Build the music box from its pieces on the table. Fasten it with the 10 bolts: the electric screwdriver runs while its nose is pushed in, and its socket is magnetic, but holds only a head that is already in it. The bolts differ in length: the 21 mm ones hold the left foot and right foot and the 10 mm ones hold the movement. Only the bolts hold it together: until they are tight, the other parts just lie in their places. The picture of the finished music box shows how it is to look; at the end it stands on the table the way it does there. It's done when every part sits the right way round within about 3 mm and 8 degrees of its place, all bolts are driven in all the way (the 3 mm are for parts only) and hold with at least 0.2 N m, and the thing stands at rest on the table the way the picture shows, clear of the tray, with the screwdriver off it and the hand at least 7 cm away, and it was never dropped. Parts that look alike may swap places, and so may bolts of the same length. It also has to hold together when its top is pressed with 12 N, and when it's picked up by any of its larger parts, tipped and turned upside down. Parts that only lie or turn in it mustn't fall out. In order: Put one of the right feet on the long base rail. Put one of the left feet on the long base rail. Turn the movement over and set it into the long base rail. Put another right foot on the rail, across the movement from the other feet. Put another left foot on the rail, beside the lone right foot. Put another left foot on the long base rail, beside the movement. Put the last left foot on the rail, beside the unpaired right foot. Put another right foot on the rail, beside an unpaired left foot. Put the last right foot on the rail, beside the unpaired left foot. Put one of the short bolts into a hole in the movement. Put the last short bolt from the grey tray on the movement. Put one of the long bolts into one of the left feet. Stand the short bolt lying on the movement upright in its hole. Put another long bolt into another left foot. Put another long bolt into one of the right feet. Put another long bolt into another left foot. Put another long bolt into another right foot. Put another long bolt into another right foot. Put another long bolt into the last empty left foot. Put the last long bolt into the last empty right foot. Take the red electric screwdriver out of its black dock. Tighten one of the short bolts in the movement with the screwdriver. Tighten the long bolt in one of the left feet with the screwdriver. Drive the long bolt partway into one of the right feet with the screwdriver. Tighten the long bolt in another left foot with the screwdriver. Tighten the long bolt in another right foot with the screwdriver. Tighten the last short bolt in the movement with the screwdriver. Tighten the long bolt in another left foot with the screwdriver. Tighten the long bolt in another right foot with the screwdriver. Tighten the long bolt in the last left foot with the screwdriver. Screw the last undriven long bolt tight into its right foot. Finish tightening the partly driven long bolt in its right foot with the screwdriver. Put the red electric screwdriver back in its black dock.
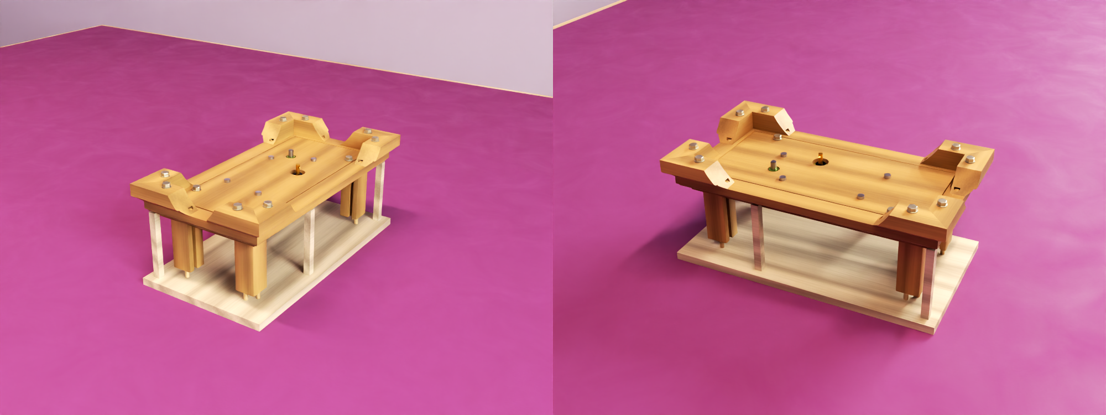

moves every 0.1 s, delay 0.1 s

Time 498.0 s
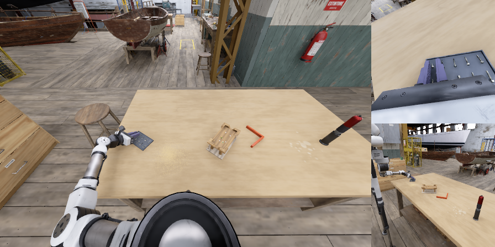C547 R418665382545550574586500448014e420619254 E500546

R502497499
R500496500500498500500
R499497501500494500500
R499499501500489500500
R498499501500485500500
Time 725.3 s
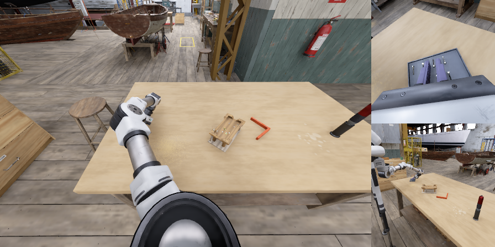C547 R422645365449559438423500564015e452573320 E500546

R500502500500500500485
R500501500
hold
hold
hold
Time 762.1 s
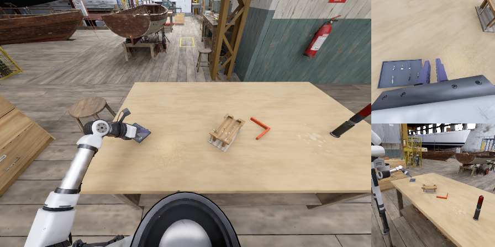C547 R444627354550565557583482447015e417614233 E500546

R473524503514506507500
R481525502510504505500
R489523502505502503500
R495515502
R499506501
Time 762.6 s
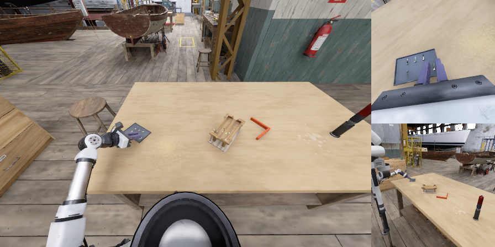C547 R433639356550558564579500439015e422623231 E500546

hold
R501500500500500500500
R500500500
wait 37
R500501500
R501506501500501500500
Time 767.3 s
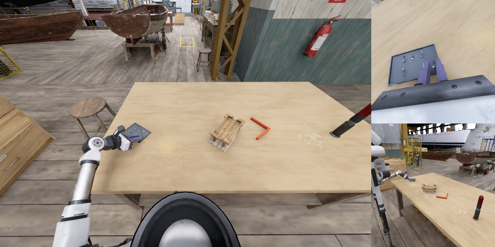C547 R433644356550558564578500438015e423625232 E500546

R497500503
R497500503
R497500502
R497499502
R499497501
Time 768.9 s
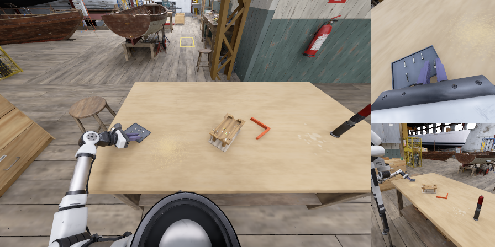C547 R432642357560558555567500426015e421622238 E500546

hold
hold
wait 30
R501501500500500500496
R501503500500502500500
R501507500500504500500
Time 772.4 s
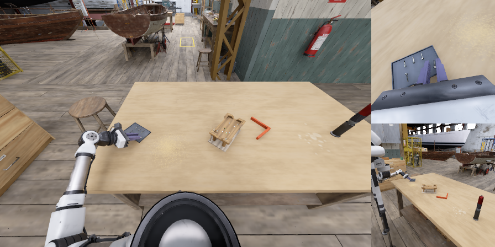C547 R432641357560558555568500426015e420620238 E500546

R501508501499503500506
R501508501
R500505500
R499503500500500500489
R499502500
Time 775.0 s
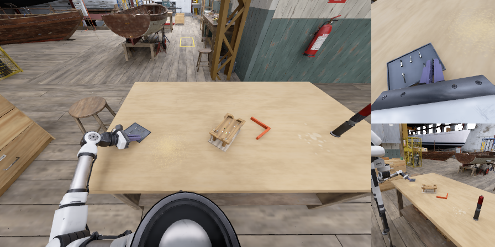C546 R432645357562559552565500424006e420621240 E500546

R504489500
R509478500499500501500
R520471499496500503500
R530468497493499505500
R538470497490499507500
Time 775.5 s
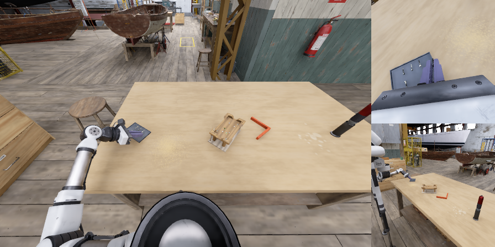C547 R439635357560563550565498424006e418616239 E500546

R542474497488498508500
R545479496487498509500
R546482494487498509500
R547483492487498509500
R547484492487498509500
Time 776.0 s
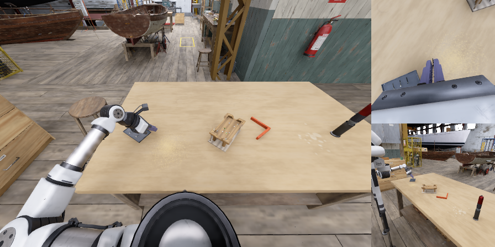C547 R462623354546581535569492428006e411596247 E500546

R548486493487497509500
R548488494487497509500
R548491494488497510500
R548494493488497510500
R549496492488497510500
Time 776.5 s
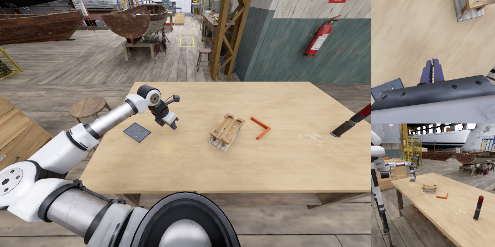C547 R491617350527595514575489434006e415570274 E500546

R550496492487497510500
R550497493487497511500
R549497493488497511500
R548497493488497511500
R548497493488497512500
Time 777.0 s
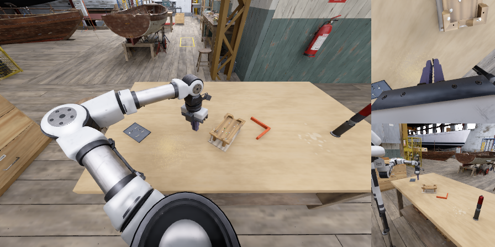C547 R514615346509599495580490441006e431557298 E500546

R549499493488497512500
R549500493488496512500e561496542
R549501493488496513500
R547504493489497513500
R544508492489497513500
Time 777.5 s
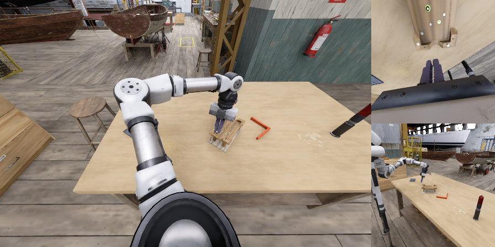C547 R541615342487595472585497448006e463552321 E500546

R538511492489497512500
R527514495492498509500
R516514498496499505500
R506508500
hold
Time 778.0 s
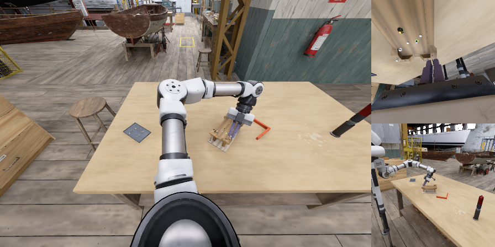C547 R556621340473587458587504451006e489557330 E500546

R500500500
hold
hold
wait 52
R500501501
R500502502
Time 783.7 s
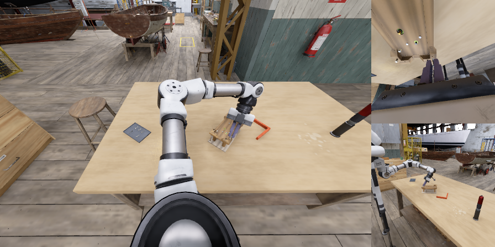C547 R556622340473587458587504451006e489558330 E500546

R500502502
R500502501
R500503500
R500504500
hold
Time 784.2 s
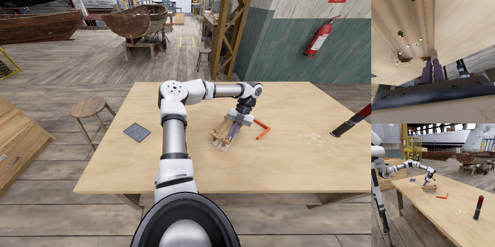C547 R556623341473587458587504451006e489559331 E500546

hold
hold
hold
hold
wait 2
R500502500
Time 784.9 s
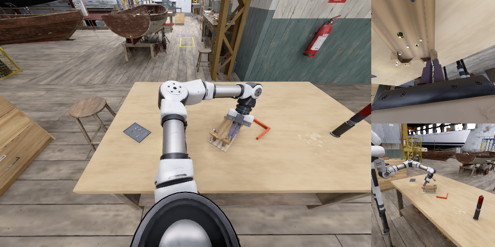C547 R556623341473587458587504451006e489559331 E500546

R500505500
R500506500
R499505500499500500514
R499503500499500500504
hold
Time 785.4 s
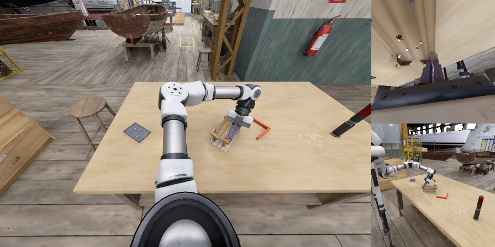C547 R556625341473586458587503451008e489560331 E500546

hold
R500500501
R500499501
R500498500
R500494499
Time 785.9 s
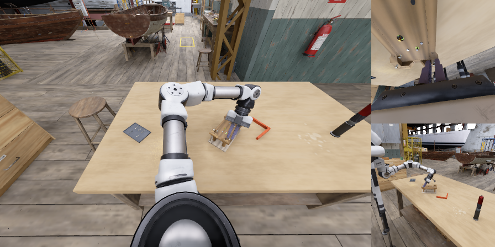C547 R556625341473586458587503451010e489560331 E500546

R500491500500500500505
R501487501
R502485502
R502488501
hold
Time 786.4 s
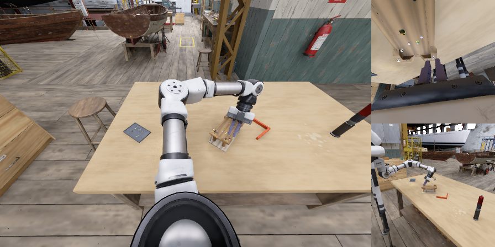C547 R556619341473587458587503451015e490558330 E500546

R500500500
hold
hold
hold
hold
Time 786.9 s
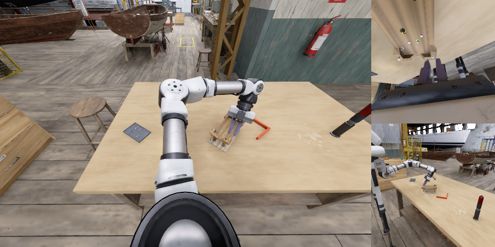C547 R556619341473586458587503451015e490557330 E500546

hold
hold
hold
hold
hold
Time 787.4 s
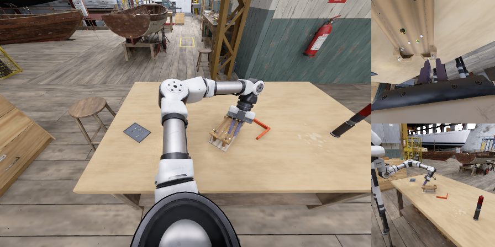C547 R556619341473586458587503451015e490557330 E500546

hold
hold
hold
hold
hold
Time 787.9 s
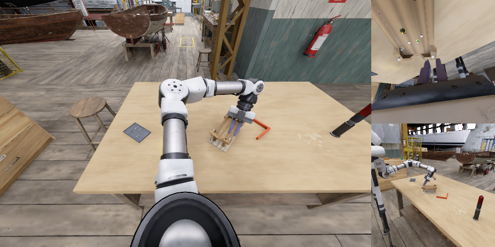C547 R556619341473586458587503451015e490557330 E500546

hold
hold
hold
hold
hold
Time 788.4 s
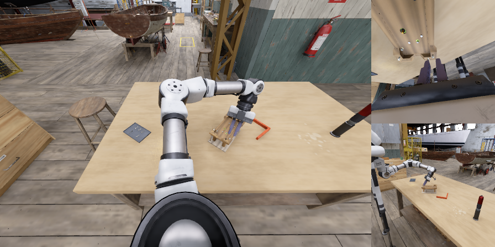C547 R556619341473586458587503451015e490557330 E500546

hold
hold
hold
hold
hold
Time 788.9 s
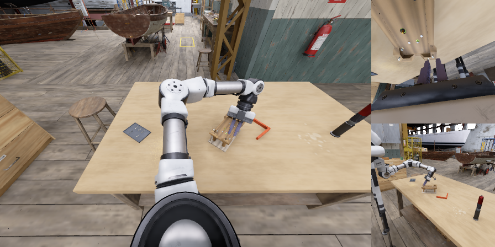C547 R556619341473586458587503451015e490557330 E500546

hold
hold
hold
hold
hold
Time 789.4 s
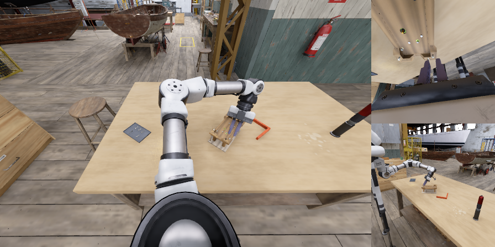C547 R556619341473586458587503451015e490557330 E500546

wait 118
R497496501501500500500
R492489501502500499500
R483485503505500496500
R470486507510501493500
R458489510513501491500
R453492511513501490500e438491475
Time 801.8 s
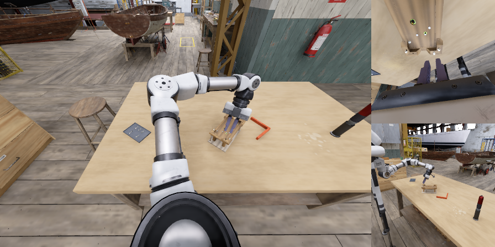C547 R549614343478591465587503451015e479552327 E500546

R451496511513501490500
R451499511514501490500
R451500511514501491500
R451502511513501491500
R452503511513501491500
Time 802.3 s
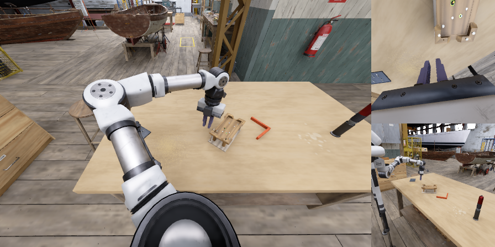C546 R523612349495599490586500449015e447549310 E500546

R452503512513501491500
R451504512513501492500
R452507512512501492500
R453508512513501491500
R453508511513501491500
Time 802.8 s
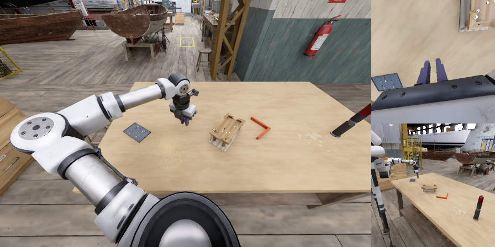C547 R494614356513598517585498447015e419561281 E500546

R452508509513501492500
R451510509513500492500
R450511509513500492500
R452512510513501492500
R455512511513501492500
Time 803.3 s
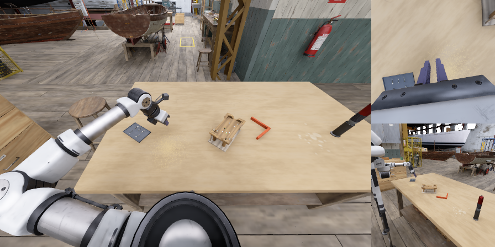C547 R470619361527589537584498446015e411575260 E500546

R456513512513501492500
R455514512514500492500
R455516510514500492500
R459519508513501492500
R464525507513501492500
